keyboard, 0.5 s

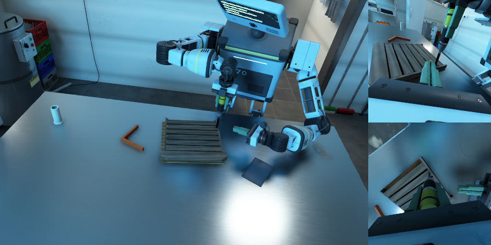R 237 753 1089, -1 100 1, 93 1 -36, 32. L 310 823 997, -83 15 54, 54 0 84, 2. Base. Camera 937, 5 63 78, 100 -7 0

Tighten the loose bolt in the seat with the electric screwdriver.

R> a2 f1 w3 x18
